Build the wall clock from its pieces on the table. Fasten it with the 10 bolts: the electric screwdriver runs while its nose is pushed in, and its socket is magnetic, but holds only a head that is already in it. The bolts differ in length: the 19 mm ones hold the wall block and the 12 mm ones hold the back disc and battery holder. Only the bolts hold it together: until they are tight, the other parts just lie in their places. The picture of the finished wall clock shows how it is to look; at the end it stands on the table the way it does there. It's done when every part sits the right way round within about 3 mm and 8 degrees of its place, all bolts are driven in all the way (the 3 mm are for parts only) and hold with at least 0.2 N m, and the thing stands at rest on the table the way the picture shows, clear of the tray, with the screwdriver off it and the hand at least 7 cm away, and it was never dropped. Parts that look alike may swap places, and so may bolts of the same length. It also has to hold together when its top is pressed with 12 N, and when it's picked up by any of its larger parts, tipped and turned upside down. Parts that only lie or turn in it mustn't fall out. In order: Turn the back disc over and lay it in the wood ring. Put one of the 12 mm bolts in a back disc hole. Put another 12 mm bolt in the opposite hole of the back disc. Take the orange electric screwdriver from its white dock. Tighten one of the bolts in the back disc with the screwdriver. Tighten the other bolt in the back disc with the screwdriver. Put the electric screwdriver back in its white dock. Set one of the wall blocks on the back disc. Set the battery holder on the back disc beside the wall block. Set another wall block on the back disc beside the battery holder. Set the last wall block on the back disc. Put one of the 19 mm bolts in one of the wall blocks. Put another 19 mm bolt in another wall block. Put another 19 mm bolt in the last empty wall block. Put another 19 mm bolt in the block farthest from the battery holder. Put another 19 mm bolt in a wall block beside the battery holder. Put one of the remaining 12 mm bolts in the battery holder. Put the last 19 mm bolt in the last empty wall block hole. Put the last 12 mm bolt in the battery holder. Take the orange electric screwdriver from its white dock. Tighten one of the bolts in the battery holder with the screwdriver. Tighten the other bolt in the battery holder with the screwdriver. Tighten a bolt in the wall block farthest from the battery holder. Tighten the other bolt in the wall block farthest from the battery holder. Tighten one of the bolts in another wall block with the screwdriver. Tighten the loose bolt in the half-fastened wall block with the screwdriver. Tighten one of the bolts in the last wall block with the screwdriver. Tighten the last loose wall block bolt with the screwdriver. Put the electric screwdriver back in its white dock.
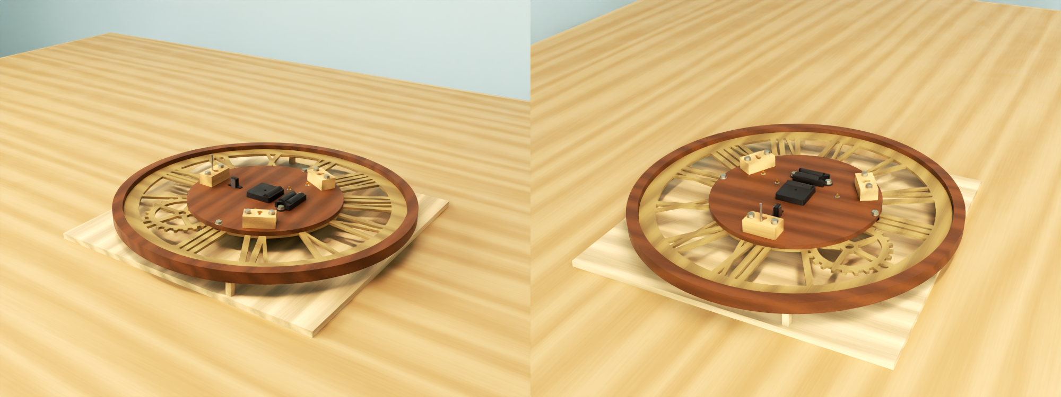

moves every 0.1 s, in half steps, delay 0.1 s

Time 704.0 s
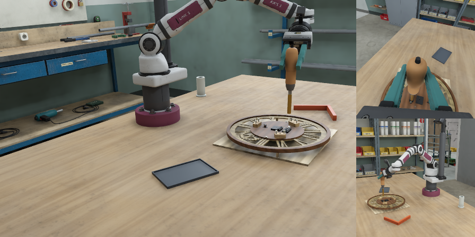C518 R577551502460550423411500546034

R501516498
R502518501
R502518501
R502518501
R501516498
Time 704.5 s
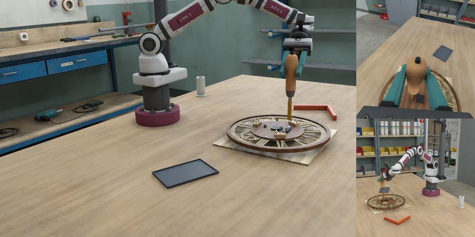C518 R577556502460550423411500546034

R501516498
R500516500
R502518501
R502512501
hold
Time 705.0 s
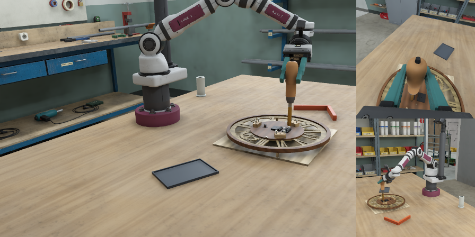C518 R577560502460550423411500546034

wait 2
R500500500
hold
R500504500
R500508500
hold
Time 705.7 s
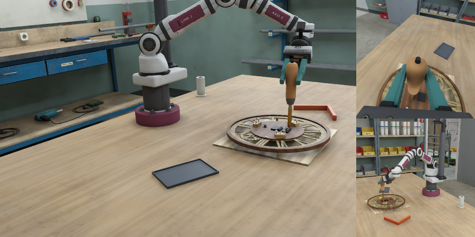C518 R577561502460550423411500546034

R499506502
R500506500
hold
hold
R502504501
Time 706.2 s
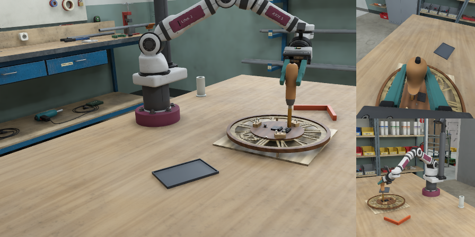C518 R577562502460550423411500546034

R500504503
R499502502
R497502500
hold
R497502497
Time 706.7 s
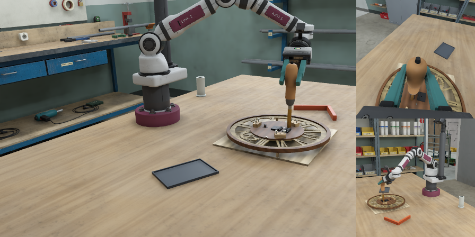C518 R577562502461550423411500546034

hold
R500502497
hold
R500502500
hold
